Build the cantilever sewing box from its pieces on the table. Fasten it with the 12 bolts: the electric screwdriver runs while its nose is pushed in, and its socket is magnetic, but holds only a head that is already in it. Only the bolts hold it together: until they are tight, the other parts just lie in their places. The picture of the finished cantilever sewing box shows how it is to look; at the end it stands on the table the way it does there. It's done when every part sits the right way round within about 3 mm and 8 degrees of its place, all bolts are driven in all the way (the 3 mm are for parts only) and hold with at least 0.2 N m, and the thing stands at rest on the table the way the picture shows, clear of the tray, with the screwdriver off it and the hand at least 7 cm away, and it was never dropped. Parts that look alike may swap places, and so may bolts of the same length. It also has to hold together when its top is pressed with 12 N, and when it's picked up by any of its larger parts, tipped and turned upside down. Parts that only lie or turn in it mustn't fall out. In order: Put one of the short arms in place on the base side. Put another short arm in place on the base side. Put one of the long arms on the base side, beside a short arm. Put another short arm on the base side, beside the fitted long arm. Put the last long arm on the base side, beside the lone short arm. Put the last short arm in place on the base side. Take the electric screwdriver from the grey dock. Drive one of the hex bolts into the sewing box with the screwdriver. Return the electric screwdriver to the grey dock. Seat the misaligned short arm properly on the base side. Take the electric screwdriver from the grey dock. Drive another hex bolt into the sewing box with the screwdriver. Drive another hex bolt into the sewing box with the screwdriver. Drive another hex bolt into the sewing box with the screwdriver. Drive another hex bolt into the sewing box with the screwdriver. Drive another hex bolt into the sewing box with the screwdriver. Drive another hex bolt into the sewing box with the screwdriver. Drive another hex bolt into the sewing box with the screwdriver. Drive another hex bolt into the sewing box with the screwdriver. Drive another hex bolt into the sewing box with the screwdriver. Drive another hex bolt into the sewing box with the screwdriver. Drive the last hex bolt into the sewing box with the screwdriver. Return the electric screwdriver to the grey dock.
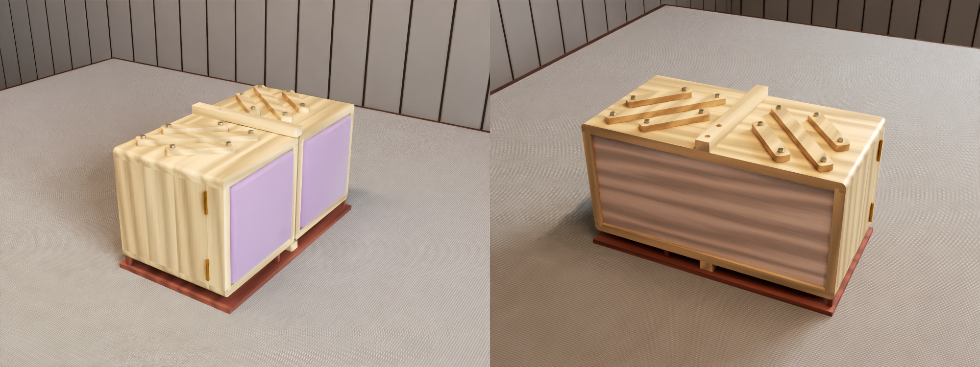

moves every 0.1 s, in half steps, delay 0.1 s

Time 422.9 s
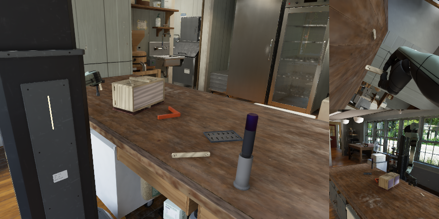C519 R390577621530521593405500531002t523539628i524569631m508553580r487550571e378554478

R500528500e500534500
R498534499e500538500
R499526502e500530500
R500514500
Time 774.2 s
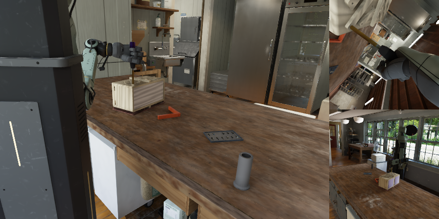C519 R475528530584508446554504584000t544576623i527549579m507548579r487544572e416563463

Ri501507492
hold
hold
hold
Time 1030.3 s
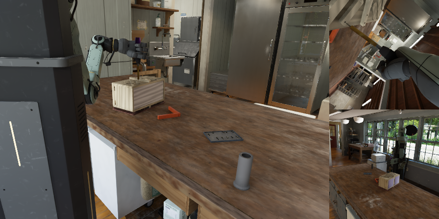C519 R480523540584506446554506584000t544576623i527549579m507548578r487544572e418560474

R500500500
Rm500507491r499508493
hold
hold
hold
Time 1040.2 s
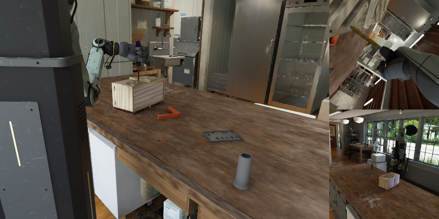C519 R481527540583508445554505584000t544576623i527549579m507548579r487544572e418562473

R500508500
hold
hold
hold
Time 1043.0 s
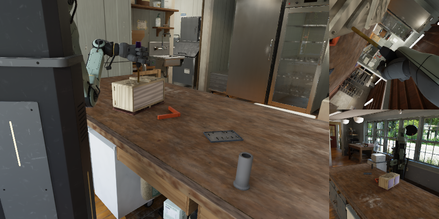C519 R481528540583508445554505584000t544576623i527549579m507548578r487544572e418563472

Rm500507491
hold
R503508499
hold
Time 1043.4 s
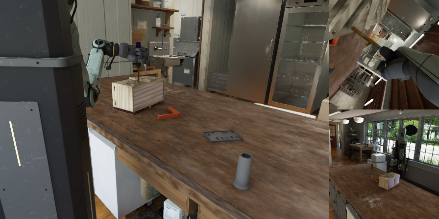C519 R481528539583508445554505584000t544576623i527549579m507548578r487544572e418563472

Rr499508492
R500508500
Rm501507491
hold
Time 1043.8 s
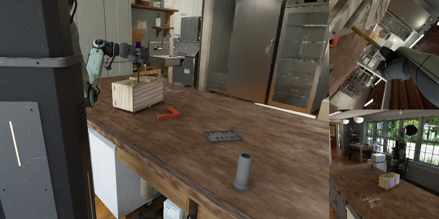C519 R481529540584508446554505584000t544576623i527549579m507548578r487545572e418563472

hold
hold
hold
hold
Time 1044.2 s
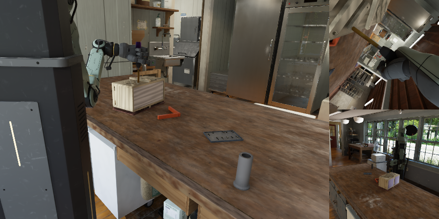C519 R481529539583508445554505584000t544576623i527549579m507548578r487545572e418563472

hold
hold
Rm500507492
hold
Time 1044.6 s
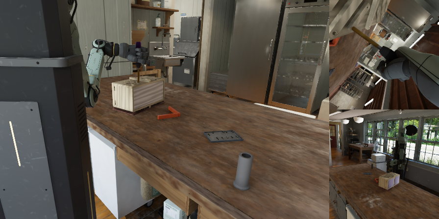C519 R481529539583508445554505584000t544576623i527549579m507548578r487545572e418563472

hold
hold
Rr500508492
hold
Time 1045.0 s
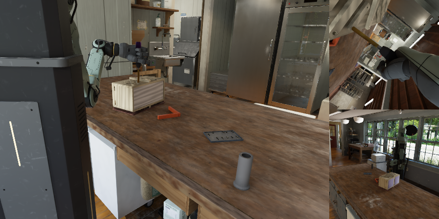C519 R481529539583508445554505584000t544576623i527549579m507548578r487545572e418563472

hold
hold
hold
Ri501506491
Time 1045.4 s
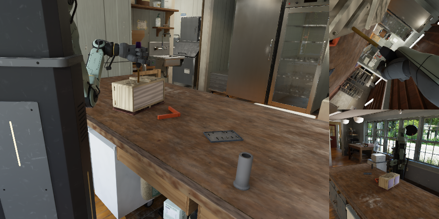C519 R481529539583508445554505584000t544576623i527549579m507548578r487545572e418563472

hold
hold
hold
hold
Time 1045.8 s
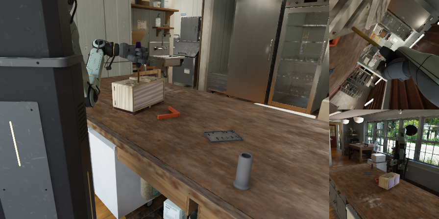C519 R481529539583508445554505584000t544576623i527549578m507548578r487545572e418563472

Ri501507492r499508492
hold
hold
hold
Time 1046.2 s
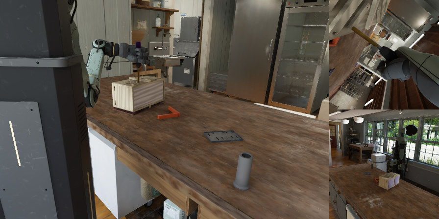C519 R481529539583508445554505584000t544576623i527549578m507548578r487544572e418563472

hold
hold
hold
hold
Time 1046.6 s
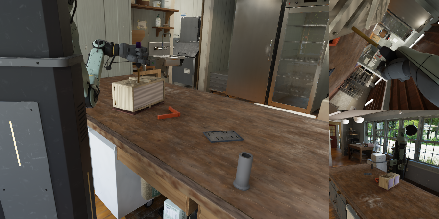C519 R481529539583508445554505584000t544576623i527549578m507548578r487544572e418563472

hold
hold
hold
R503502499
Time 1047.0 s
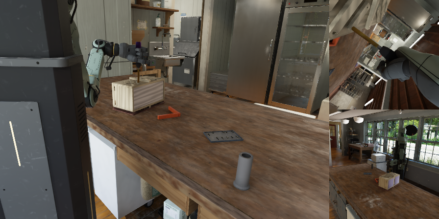C519 R481529539583508445554505584000t544576623i527549578m507548578r487544572e418563472

R503494499
R499484502
R494476506m499507492
R493476503
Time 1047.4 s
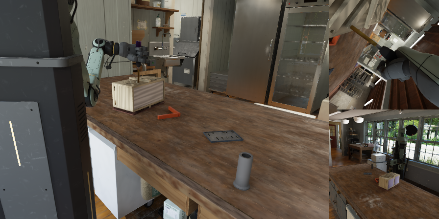C519 R481527540583507445554505584000t544576623i527549578m507548578r487544572e418562473

R496490500498500499500
hold
Rm500507492
hold
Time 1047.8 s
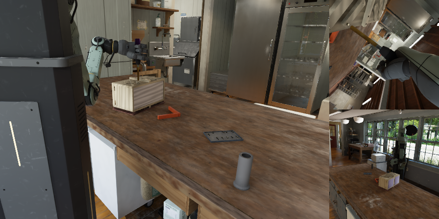C519 R480524540583505445555506584000t544576623i527549578m506548578r487544572e417561474

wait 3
Ri500507492
hold
Rm501507492
hold
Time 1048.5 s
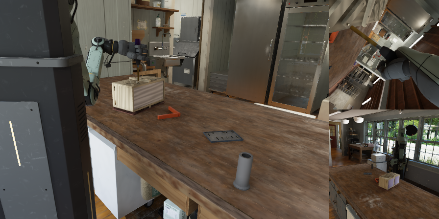C519 R480524540583505445555506584000t544576623i527549578m507548578r487544572e417561474

hold
hold
Ri501507492
Rm500507492
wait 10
Ri501507492
hold
Rm499507492
hold
hold
Rm500507492
hold
hold
hold
hold
hold
Ri502507493
hold
hold
R506492499499500502500
R523476500491498506500
R541462502484498511500i501507492
R556462502477498514500m501507492
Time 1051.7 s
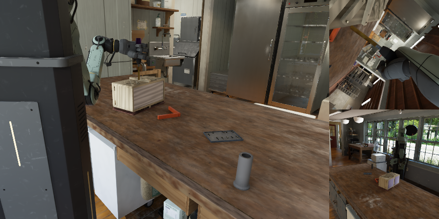C519 R482522540584504446554510584000t544576623i528549579m507548578r487544572e418561476

R563474501472496515500i500507492
R564490502472492515500r499508493
R563504504471492517500m500507492
R564516502472492518500
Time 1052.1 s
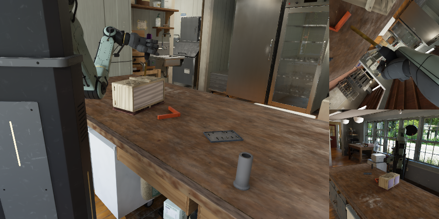C519 R496517541585502447550532581000t544576623i527549579m507548578r487545572e425556482

R567524502472490518500
R568528497472490518500
R566532496474488519500
R565536494476486520500
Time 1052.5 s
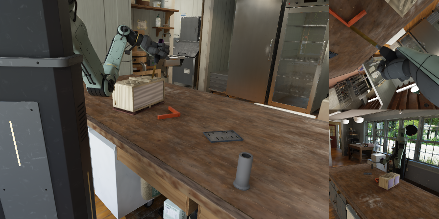C519 R511522542588501452539556573000t544576623i527549579m507548578r487545572e434553484

R565542494476486520500
R562548491477486521500r499508492
R560550490477486521500
R559552489479484522500
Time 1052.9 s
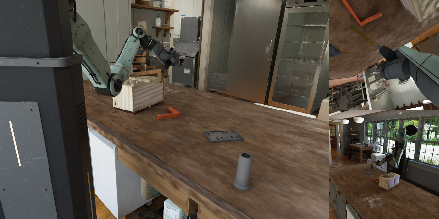C519 R526532541591505460523574563000t544576623i527549579m507548578r487545572e442552483

R558554487479482522500
R556558483481482523500m499507492
R554558482483480523500i501507492
R553560479483478523500
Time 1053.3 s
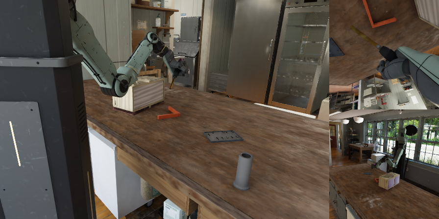C519 R539545538594514470503586550000t544576623i527549579m507548578r487545572e450552479

R550562477483478523500
R546560475486476522500
R546556472489476521500m500507492
R544558466491474522500
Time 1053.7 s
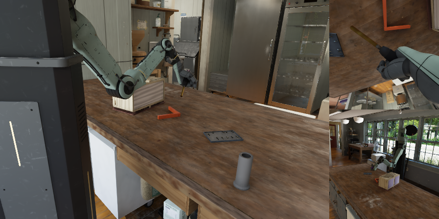C519 R550560534595526483482591537000t544576623i527549579m507548578r487545572e457553474

R541556464493472522500
R539554461496472521500
R535552458497472520500
R536550454500470519500
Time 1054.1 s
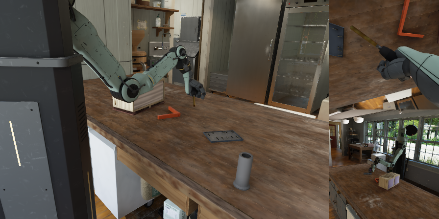C519 R560573527592540501461588526000t544576623i527549579m507548578r487545572e463554467

R536546450504468517500m501507492
R539542444507468516500
R538540443509470513500
R530540452508476510500
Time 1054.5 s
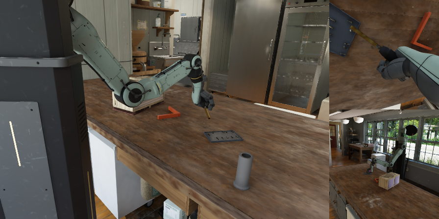C519 R567585517583551522446582517000t544576623i527549579m507548578r487545572e469555457

R517542466506482506500
R508534484
R500526496
R498512499499500502500m500507492
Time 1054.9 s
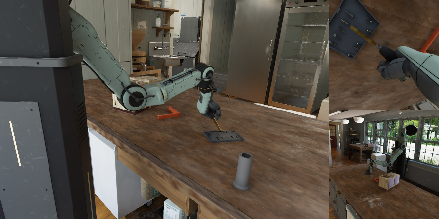C519 R572594510577552536440579513000t544576623i527549579m507548578r487545572e471556450

R498502499
hold
hold
Rr500508492
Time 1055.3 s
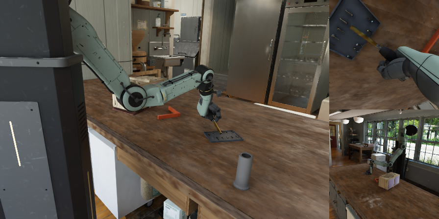C519 R572596510577552536440579513000t544576623i527549579m507548578r487544572e471556450

hold
hold
Rm499507492
R498498499497500501500
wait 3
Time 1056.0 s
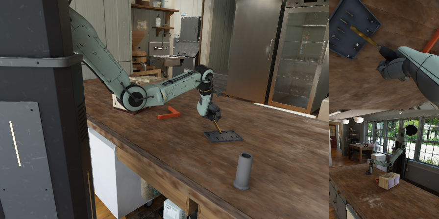C519 R572596510577553536440579512000t544576623i527549579m507548578r487544572e471556450

hold
hold
Rm500507492r499508493
hold
hold
Ri502506491
hold
Rm501507492
hold
Ri501507492
hold
Ri500507492
Rm500507492r499508493
hold
hold
hold
Rm499507492
hold
hold
hold
hold
Rm500507492
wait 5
Rm501507492
hold
hold
R500500500
R499502497m500507492
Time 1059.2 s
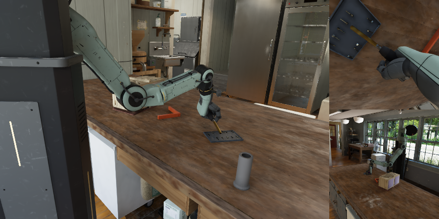C519 R572596510577553536440579512000t544576623i527549578m507548578r487544572e471556450

R501506494
R502510489499502502500
R502510489
R502504489
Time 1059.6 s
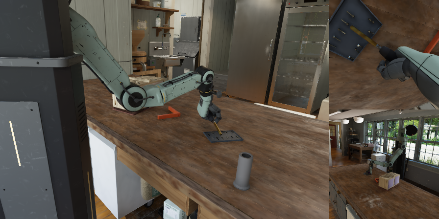C519 R572597509577553535440579512000t544576623i527549578m507548578r487544572e471557450

R502500489
R502498489
R502498489
R504498486
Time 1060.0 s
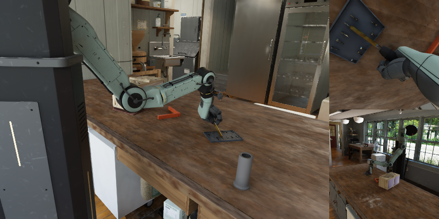C519 R573598506577553535440579513000t544576623i527549578m507548578r487544572e471557449

R504498486
R502498489m499507492r499508494
R499498497i502507492
R498498503
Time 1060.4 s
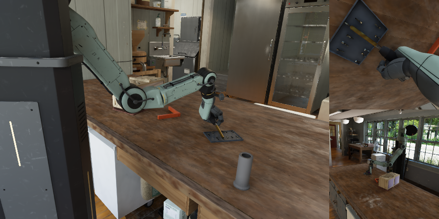C519 R574598504577553535440579513000t544576623i527549578m507548578r487545572e471557448

R497498508
R497498508m500507492
R498500503i501507492
R499502502
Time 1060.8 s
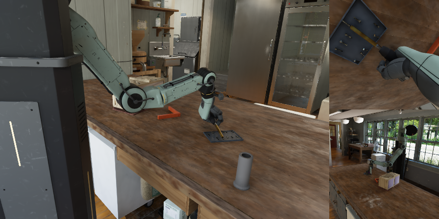C519 R573598505577553535440579513000t544576623i528549578m507548578r487545572e471557448

R498502499r500508493
R498500499
hold
Ri500507492
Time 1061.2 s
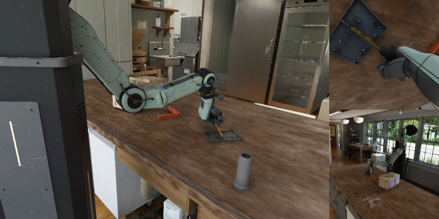C519 R573599505577553535440579512000t544576623i527549578m507548578r487545572e471557448

Rr499508492
hold
hold
hold
Rm501507492
Rr499508493
hold
hold
Rm500507492
hold
hold
Ri501506492
hold
hold
hold
hold
hold
hold
Rm499507492
hold
hold
Rm500507492
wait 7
Ri501506491
hold
Rm501507492
hold
R503498499
R508496498499506502500
R509494496499508502500i501507492m500507492
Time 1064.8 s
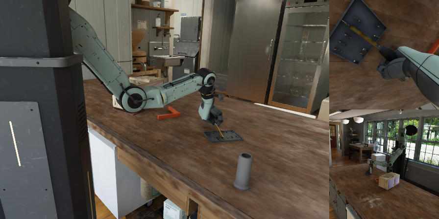C519 R574599505577553534440579513000t544576623i527549578m507548578r487545572e471557448

R503494495
hold
R500498496
hold
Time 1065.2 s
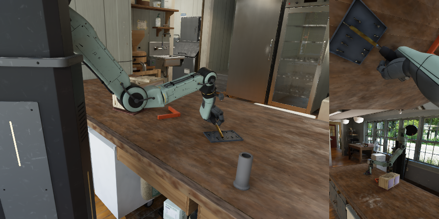C519 R575598504578553532440579514000t544576623i527549578m507548578r487545572e472556448

R502500497r500508493
hold
R499502497
R499502497m499507492
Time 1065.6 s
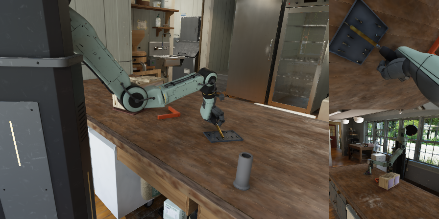C519 R575599503578553532440579514000t544576623i527549578m507548578r487545572e472556448

R501502498r499508493
R501500498
R499496497
R498494499502500501500m500507492
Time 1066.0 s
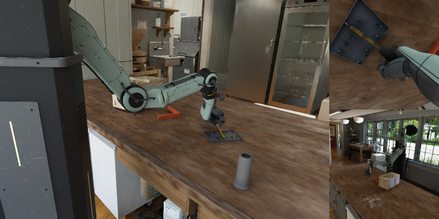C519 R575599503578553532440579514000t544576623i527549578m507548578r487545572e472556448

R497492501
R498492503
R497492508
R497490508
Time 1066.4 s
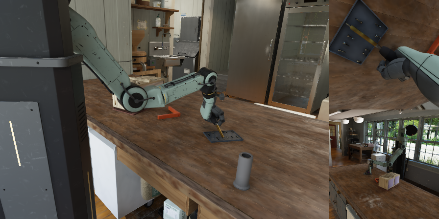C519 R575598504578553532440579515000t544576623i527549578m507548578r487545572e472556448

R497488508
R497490508
R497492508
R497494505
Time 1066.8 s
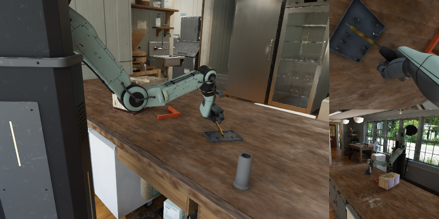C519 R575596505578553532440579515000t544576623i527549578m507548578r487545572e472556449

hold
hold
Rm501507492
Rr499508493
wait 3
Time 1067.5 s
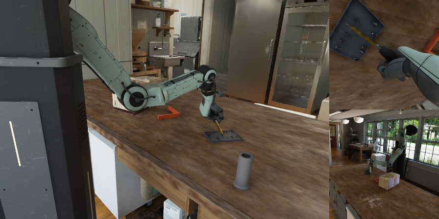C519 R574596506578553532440579515000t544576623i527549578m507548578r487545572e472556449

Rm500507492
hold
hold
hold
hold
hold
Rm499507492
Ri500507492
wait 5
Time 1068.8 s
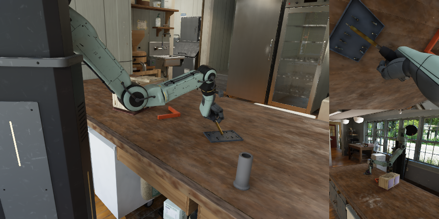C519 R574596506578553532440579515000t544576623i526549578m507548578r487545572e472556449

Ri501507492m500507492
hold
hold
Rm501507492
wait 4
Ri502506492
hold
hold
hold
Rm499507492
Ri500507492
hold
hold
hold
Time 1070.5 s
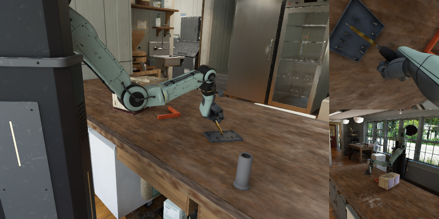C519 R574596506578553532440579515000t544576623i527549578m507548578r487545572e472556449

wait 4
Rm501507493
hold
R499498502
R490488508496504500500m500507492
R478474520494508499500
R463456536492514495500
R451440548488518493500i501506491
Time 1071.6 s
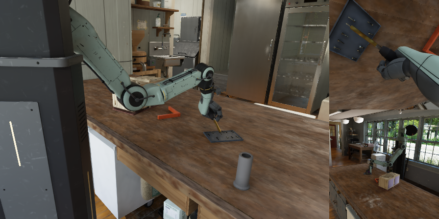C519 R572593508580553529442580515000t544576623i527549579m507548578r487545572e471556451

R447432552489522488500
R447432552492526486500
R446432549495526485500
R447428547496526483500
